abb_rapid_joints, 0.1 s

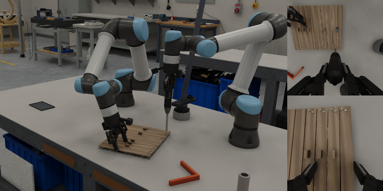R joints 25 35 95 128 69 -84, 545 45 30, -17 30 -94, 94 32 -6, 85. L joints 34 -17 121 104 90 -38, 283 109 237, 2 -1 -100, -95 -32 -1, 35. Camera 1555 1042 698, -72 -62 -29, -66 75 3
T_ROB_R: MoveAbsJ [24.7,34.9,95.4,128.3,69.3,-83.8], vmax, fine, tool0;
T_ROB_R: g_MoveTo 85.4;
T_ROB_L: MoveAbsJ [33.7,-17.0,120.6,104.0,89.8,-37.6], vmax, fine, tool0;
T_ROB_L: g_MoveTo 34.6;

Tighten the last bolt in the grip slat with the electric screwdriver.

T_ROB_R: MoveAbsJ [24.7,34.8,95.4,128.4,69.3,-83.8], vmax, fine, tool0;
T_ROB_L: MoveAbsJ [34.0,-17.0,120.9,104.1,90.0,-37.3], vmax, fine, tool0;
T_ROB_L: g_MoveTo 24.9;
